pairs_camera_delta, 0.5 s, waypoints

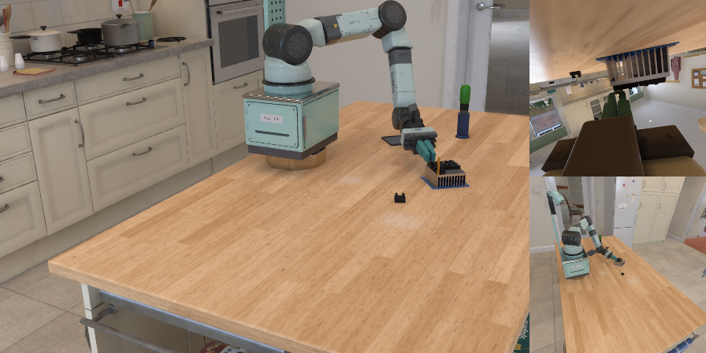R 472 -60 1789, 12 56 -82, 99 -8 9, 6. Camera 642, -4 -94 -34

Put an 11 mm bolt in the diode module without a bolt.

position x=+0 y=+3 z=+1 grip=-6
